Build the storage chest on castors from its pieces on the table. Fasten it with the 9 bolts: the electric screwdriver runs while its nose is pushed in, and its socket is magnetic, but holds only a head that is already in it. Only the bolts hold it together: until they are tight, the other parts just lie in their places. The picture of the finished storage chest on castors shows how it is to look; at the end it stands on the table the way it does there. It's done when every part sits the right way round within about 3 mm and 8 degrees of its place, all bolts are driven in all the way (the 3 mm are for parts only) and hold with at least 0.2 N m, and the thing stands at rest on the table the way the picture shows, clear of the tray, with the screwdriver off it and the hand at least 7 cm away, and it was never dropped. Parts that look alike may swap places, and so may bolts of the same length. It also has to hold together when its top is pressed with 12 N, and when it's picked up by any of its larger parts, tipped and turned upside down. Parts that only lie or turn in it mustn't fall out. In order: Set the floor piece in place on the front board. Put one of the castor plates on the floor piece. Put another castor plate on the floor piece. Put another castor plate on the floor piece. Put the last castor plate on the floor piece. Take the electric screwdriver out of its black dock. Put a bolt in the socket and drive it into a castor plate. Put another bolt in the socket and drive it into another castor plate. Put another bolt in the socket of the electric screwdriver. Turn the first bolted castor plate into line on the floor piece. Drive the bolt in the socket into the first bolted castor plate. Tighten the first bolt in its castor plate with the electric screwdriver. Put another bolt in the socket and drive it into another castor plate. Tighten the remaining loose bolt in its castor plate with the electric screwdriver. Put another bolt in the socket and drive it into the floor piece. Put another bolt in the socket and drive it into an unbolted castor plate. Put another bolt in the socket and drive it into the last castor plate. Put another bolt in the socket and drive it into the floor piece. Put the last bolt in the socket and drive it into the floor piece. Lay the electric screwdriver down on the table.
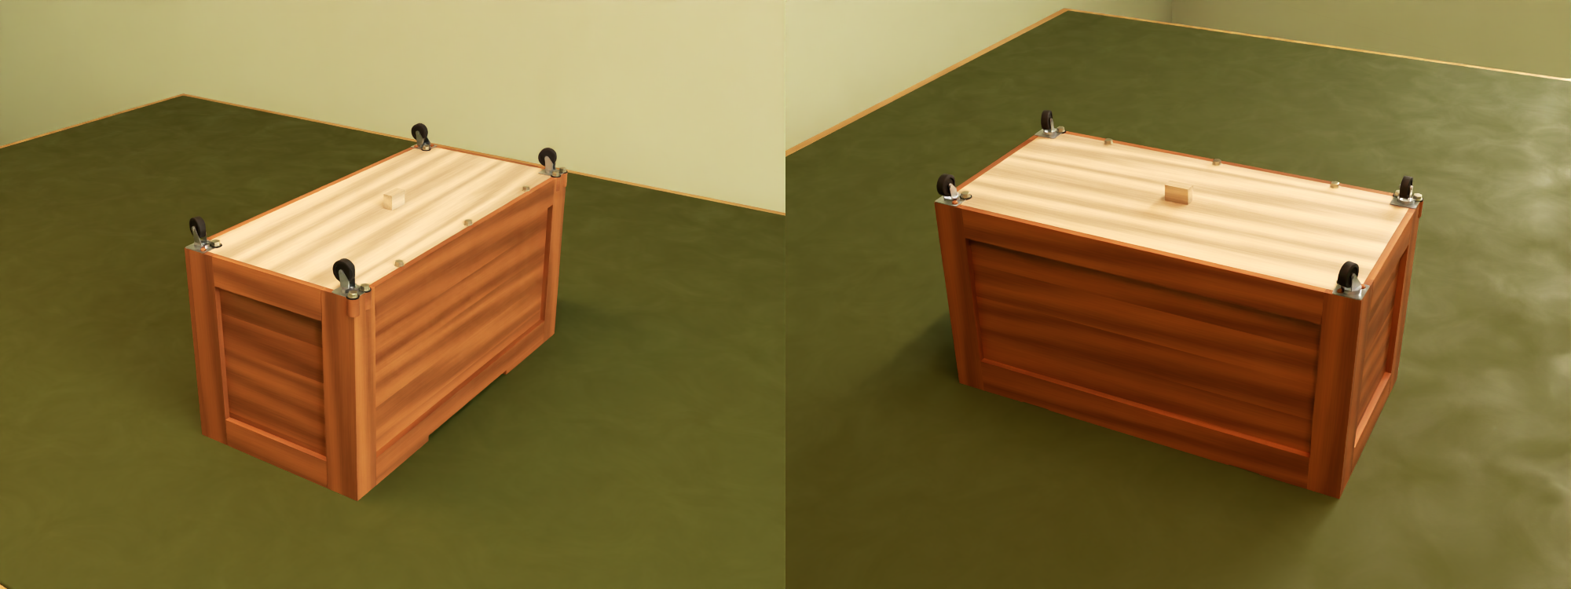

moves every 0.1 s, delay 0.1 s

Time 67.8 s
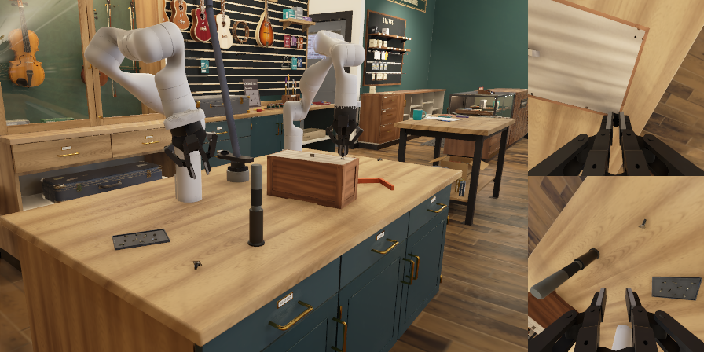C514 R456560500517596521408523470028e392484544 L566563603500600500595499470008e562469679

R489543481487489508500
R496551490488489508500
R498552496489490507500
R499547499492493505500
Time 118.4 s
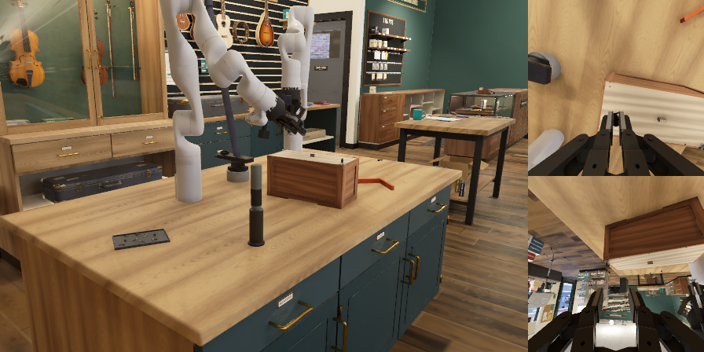C514 R527543581566559547442501581036e433443587 L523551659500600499589499454008e539439729

L493507506500519500500
L493510507501518500500
L496513507501515500500
L499515507500511500500
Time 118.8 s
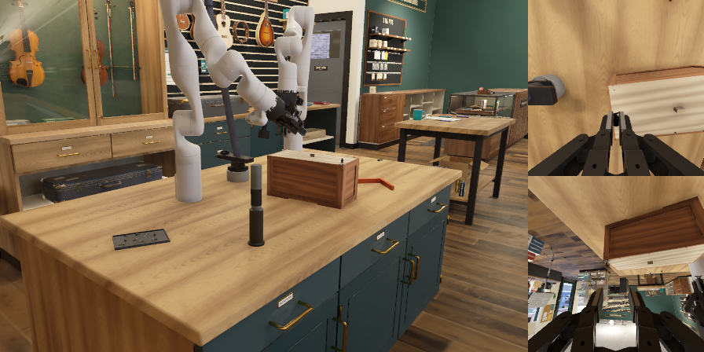C514 R527543581566559547442501581036e433443587 L520554662500600499573499432008e539439728

L501513506
L503509504
L503504501500500501500
L501501501
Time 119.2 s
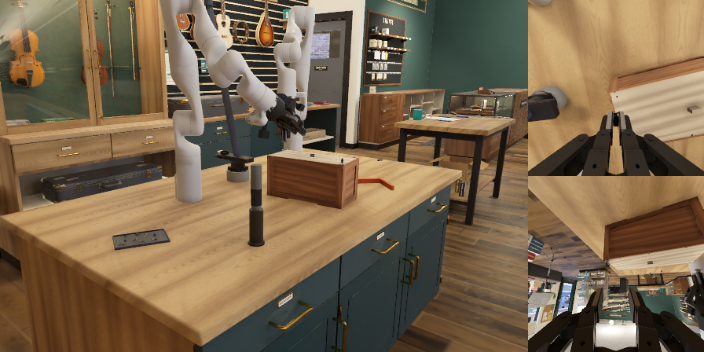C514 R527543581566559547442501581036e433443587 L521559664500600499568499427008e540439728

L500500500500500500500
hold
hold
hold
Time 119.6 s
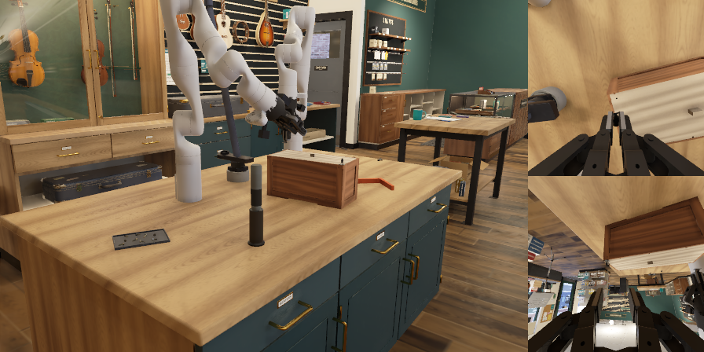C514 R527543581566559547442501581036e433443587 L521559664500600499568500427008e540439728

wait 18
L501502502
L503506505
L506510508500499500500
L508512511500498500500
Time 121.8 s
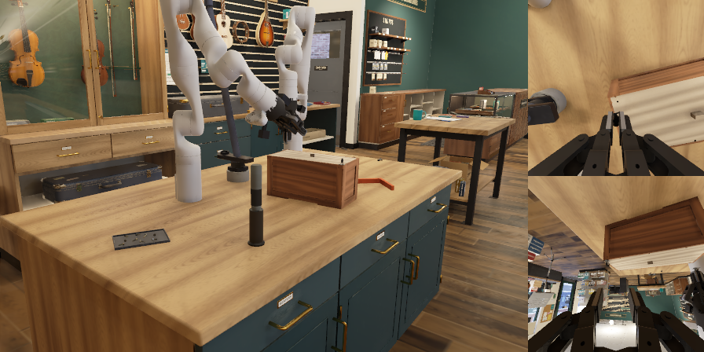C514 R527543581566559547442501581036e433443587 L522561666500600500568500427008e540439728

L507512512500498500500
L504511508
L501509504
L500508501
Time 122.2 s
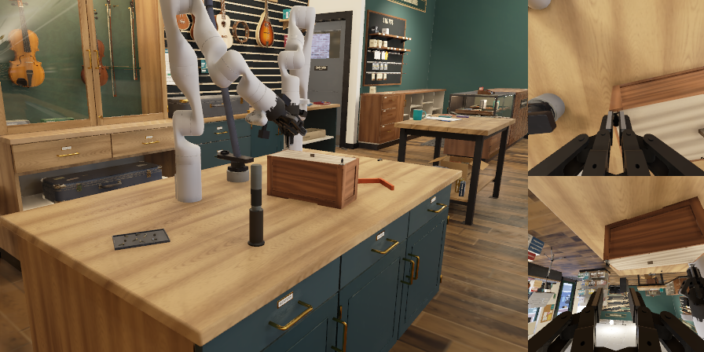C514 R527543581566559547442501581036e433443587 L524566669500600500570500428008e540439729

L500505500
L500504500
L500503500
L499503499500499500500
hold
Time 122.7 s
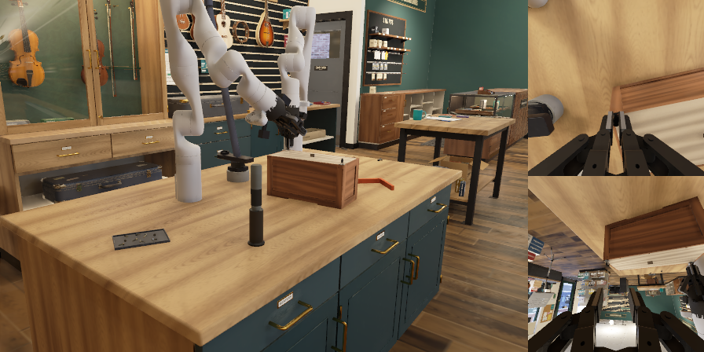C514 R527543581566559547442501581036e433443587 L524567669500600499570500428008e540439728

L500503499
hold
L501504500
hold
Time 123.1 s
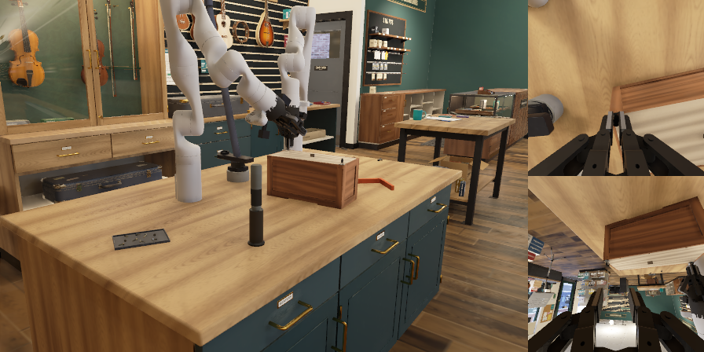C514 R527542581566559547442501581036e433443587 L524568669500600499570500429008e540439728

L501503501
L500502501
L499503502
hold
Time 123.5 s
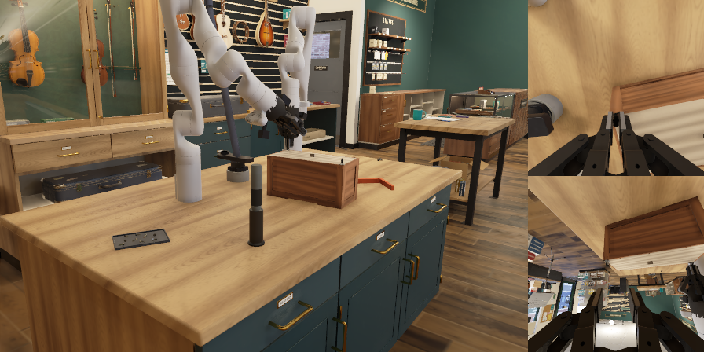C514 R527543581566559547442501581036e433443587 L524568669500600499570499429008e540439728

L498503501
hold
hold
L499503500
